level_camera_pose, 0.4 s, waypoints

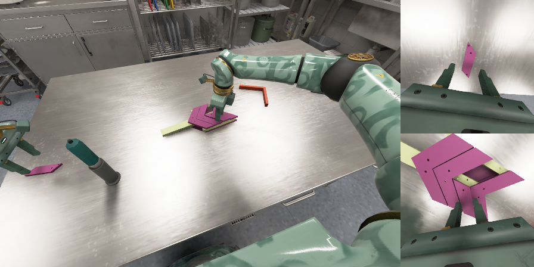R 78 451 448, 0 100 0, 41 0 91, 27. L -537 434 228, 0 100 -1, 18 -1 -98, 56. Base. Head -18 52. Camera 494, 0 79 62, 100 0 0
R520613362500600500541500591027 L366608307500600499518499402056 B500500500 E500500

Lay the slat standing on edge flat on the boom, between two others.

R519613362500600500541500591000 B500501500 E501500
